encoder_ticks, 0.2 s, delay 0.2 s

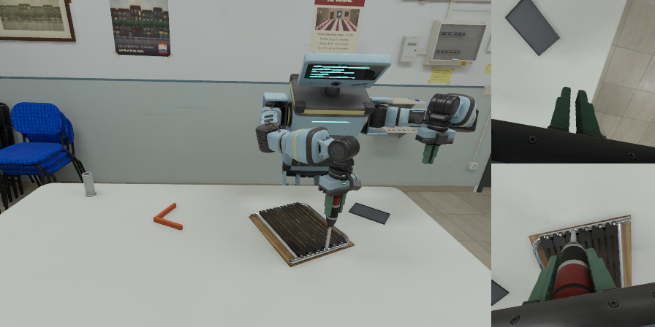R joints 115 13 -76 58 -100 99 19, 636 -105 177, -1 0 -100, 42 -91 0, 37. L joints 125 61 -75 116 -78 107 -122, 438 297 275, 0 0 -100, 0 100 0, 9. Torso joints 386. Base. Camera 1411 -408 654, -92 2 -38, 1 100 2
3354,2191,1179,2709,912,3175,2267,37,3473,2737,1192,3364,1163,3265,654,9,386,0,0,2048

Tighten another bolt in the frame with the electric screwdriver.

3359,2192,1182,2711,915,3181,2260,27,3473,2738,1192,3364,1163,3265,654,10,387,0,0,2048
